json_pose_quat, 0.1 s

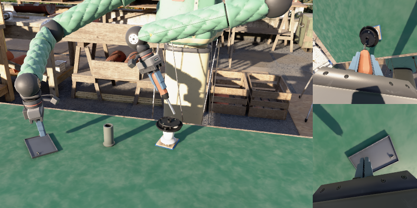R 813 -485 43, -3 12 -99, 89 46 3, 2. L 667 -38 231, 10 49 -87, -62 -65 -44, 29. Base. Camera 1753 144 668, -89 -16 -42, -19 98 3
{"right": {"position": [0.813, -0.485, 0.043], "rotation": [0.047, -0.516, -0.854, -0.045], "gripper": 0.002}, "left": {"position": [0.667, -0.038, 0.231], "rotation": [0.254, -0.908, 0.331, 0.036], "gripper": 0.029}, "base": [0.000, 0.000, 0.000]}

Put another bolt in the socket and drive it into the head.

{"right": {"position": [0.808, -0.465, 0.060], "rotation": [0.030, -0.474, -0.877, -0.075], "gripper": 0.000}, "left": {"position": [0.667, -0.038, 0.232], "gripper": 0.000}, "base": [0.000, 0.000, 0.001]}
